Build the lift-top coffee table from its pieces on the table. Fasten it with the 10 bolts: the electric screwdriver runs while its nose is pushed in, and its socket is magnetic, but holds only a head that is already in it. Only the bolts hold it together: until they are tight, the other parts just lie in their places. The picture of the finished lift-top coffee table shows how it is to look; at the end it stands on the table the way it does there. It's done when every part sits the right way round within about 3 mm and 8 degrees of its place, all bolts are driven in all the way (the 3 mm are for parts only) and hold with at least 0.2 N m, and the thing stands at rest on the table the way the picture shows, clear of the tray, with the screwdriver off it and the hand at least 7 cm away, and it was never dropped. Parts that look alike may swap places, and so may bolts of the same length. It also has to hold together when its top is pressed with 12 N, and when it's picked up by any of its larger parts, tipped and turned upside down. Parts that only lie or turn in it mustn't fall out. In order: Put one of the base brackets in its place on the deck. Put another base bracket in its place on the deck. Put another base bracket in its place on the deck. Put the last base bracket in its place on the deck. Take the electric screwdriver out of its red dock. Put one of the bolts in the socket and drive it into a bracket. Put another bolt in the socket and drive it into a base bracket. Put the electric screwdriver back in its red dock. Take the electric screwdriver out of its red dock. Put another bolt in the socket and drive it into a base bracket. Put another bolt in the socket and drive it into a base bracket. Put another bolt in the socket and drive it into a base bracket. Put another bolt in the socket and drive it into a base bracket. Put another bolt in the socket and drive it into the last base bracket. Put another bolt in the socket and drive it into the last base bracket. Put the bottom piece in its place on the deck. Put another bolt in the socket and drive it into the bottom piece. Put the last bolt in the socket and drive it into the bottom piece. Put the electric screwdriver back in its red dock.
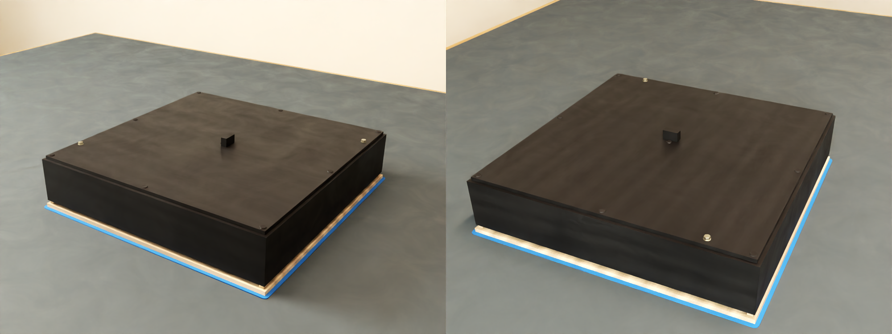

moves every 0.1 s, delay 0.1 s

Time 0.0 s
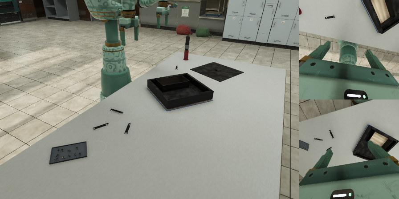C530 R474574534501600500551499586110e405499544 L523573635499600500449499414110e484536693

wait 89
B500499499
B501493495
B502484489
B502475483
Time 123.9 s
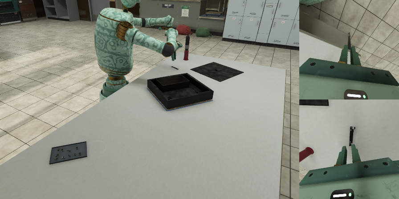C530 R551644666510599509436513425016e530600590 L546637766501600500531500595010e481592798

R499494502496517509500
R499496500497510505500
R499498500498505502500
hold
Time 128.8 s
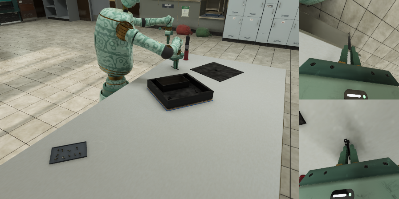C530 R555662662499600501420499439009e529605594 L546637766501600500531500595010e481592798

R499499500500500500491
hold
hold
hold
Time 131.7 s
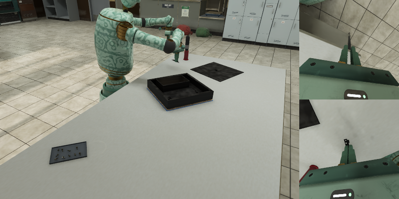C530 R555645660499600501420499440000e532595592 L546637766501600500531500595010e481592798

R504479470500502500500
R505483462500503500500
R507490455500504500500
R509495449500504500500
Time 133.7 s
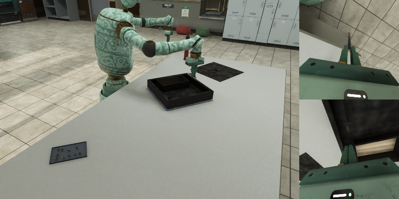C530 R572637564500600501407500462000e501586547 L546637766501600500531500595010e481592798

hold
hold
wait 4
R499500500
R499501500
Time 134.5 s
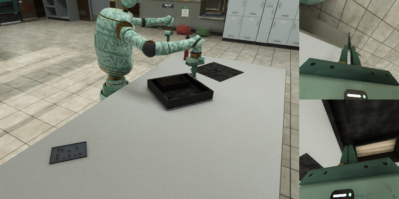C530 R572637564500600501407501462000e501586547 L546637766501600500531500595010e481592798

R500503500
R500507500500500501500
R500512500
R500517500
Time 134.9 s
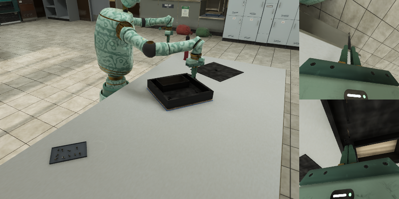C530 R572640564499600501407500462000e501587547 L546637766501600500531500595010e481592798

R500521500
R499523500
R499522500
R500519500
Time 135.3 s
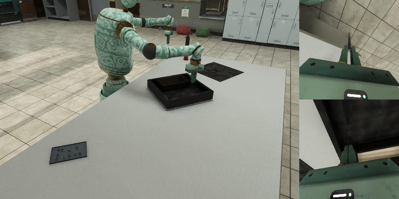C530 R572648564499600501407499462000e502590548 L546637766501600500531500595010e481592798

R500515500
R499511499
R499507500
R500504500
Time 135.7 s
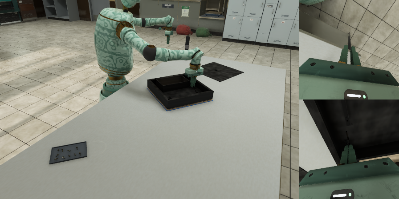C530 R572656564499600501407500462000e502593549 L546637766501600500531500595010e481592798

hold
hold
R500500500
R500501500
R499501501
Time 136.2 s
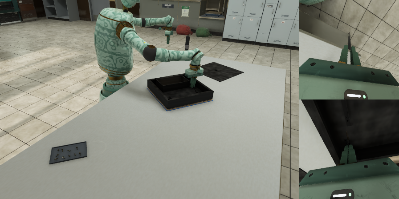C530 R573657564499600501407500462000e502594549 L546637766501600500531500595010e481592798

hold
R499501499
hold
hold
hold
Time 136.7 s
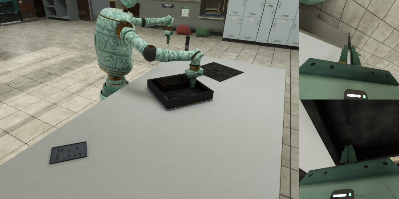C530 R573657564500600501407500462000e502594549 L546637766501600500531500595010e481592798

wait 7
R499501500
hold
R499502500
R499502500500500501514
R499502500500500501509
hold
hold
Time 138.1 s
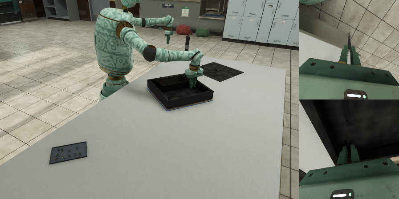C530 R572657564499600501407500462009e502594549 L546637766501600500531500595010e481592798

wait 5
R499501500
hold
R499500500
R499499500
R499498500
R499494500
R500488500
R501482500
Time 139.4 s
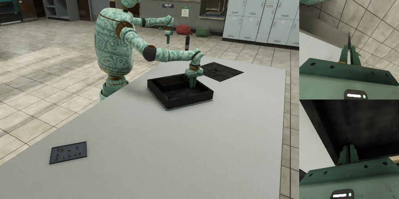C530 R572657564499600501407499462009e502593549 L546637766501600500531500595010e481592798

R500475500
R500470500
R500469500
R500473500
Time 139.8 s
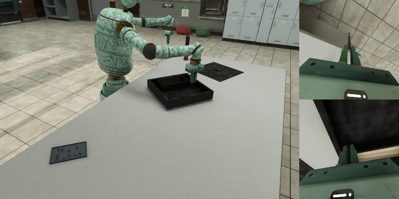C530 R572646564499600501407500462009e501590548 L546637766501600500531500595010e481592798

R500480500
R500489500
R500495500
hold
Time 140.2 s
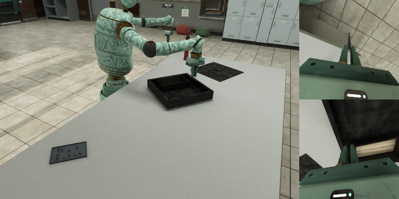C530 R573637564499600501407500462009e502587548 L546637766501600500531500595010e481592798

hold
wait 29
L500499500500499500540
L500499498500496499540
L500498496499491498540
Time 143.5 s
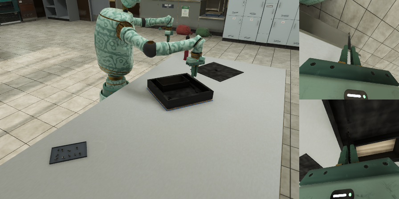C530 R573637564499600501407499462009e502587548 L546637766501600500530500595015e481592798

L501497493498483496524
L502496490498476494500
L502496487496470493500
L502495485494466492500
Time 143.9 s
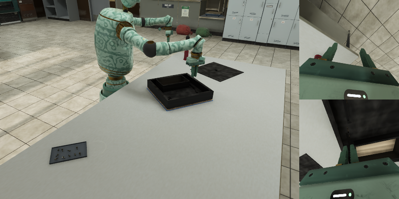C530 R573637564499600501407499462009e502587548 L546637764505600499511500599070e481592799

L503495484493464492500
L503495484492464492500
L502495484491465493500
L502494484489464493500
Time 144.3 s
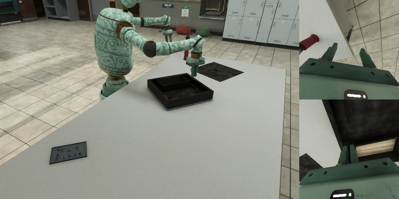C530 R573637564499600501407499462009e502587548 L548634756520598496455513588070e479591800

L503494485488465493500
L503494485487465493500
L502494484485466494500
L502494484484466494500
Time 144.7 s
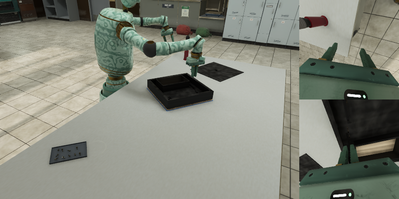C530 R573637564499600501407499462009e502587548 L549632749533594493419532548070e477591801

L503494484483467494500
L503494484482468495500
L502494485480468495500
L502494485480469495500
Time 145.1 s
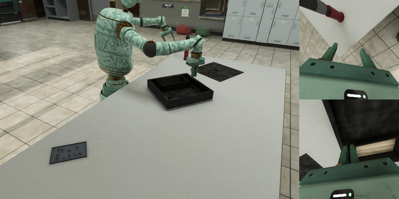C530 R573637564499600501407499462009e502587548 L551629742546588490411545493070e477592801

L502493484479469495500
L502493484477470496500
L502494485476471496500
L502494485476472496500
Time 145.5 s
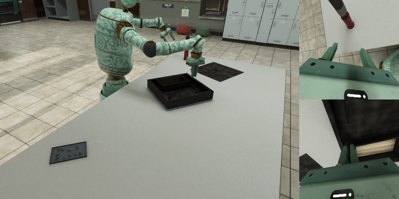C530 R573637564499600501407499462009e502587548 L552627735557581487431539439070e477595800

L503495485476474497500
L506496485477476497500
L512500487481481497500
L517505489486487498500
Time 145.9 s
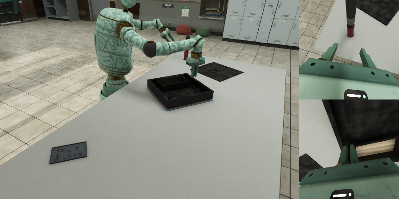C530 R573637564499600501407499462009e502587548 L554625728567572484464513408070e479600798

L521508491491493499500
L522509493496497499500
L517508496
L510505498
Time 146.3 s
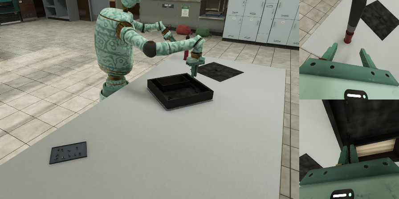C530 R573637564499600501407499462009e502587548 L563628724571569483477499403070e484605792

R499499500 L504502499
hold
hold
hold
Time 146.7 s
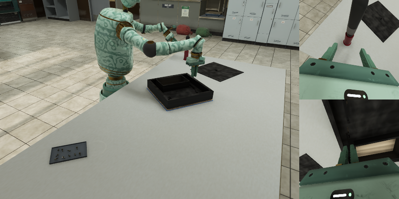C530 R573637564499600501407499462009e502587548 L566629724571568483477500403070e485606791

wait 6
L500500500500500500482
L503500500
L506502499
L510504497
L515506497
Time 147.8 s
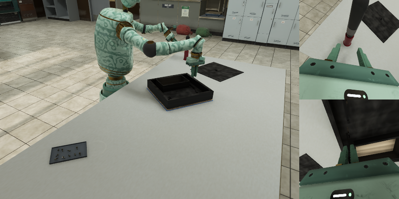C530 R573637564499600501407499462009e502587548 L567630723571568483477500403052e486607790

L519507497
L521507496
L521506495
L520504495
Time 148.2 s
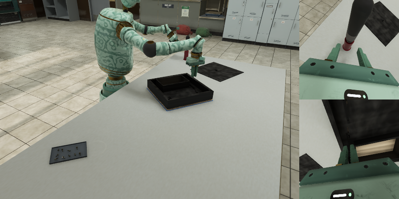C530 R573637564499600501407499462009e502587548 L575633722571569483477500403052e490609786

L518502496
L516500497
L514499497
L511499497
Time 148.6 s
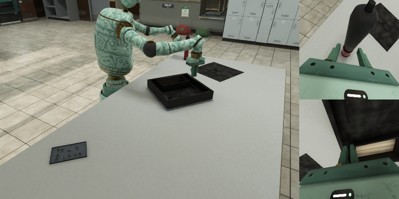C530 R573637564499600501407499462009e502587548 L584635720571569483477500403052e495609781

L507499498
L504499500
hold
hold
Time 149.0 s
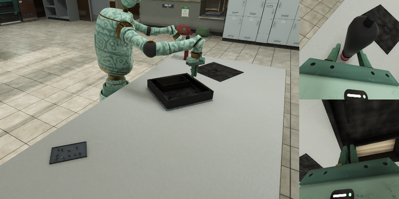C530 R573637564499600501407499462009e502587548 L588635719571569483477500403052e497609778

L499499500500500500460
L499499500500500500460
L500499500500500500460
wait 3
L499500500500500500465
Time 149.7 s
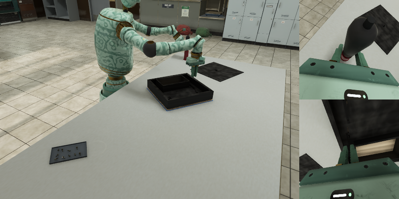C530 R573637564499600501407499462009e502587548 L588634719571569483477500403035e497609778

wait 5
L499499500
L499498500
L499495500
L499489500
L499481500
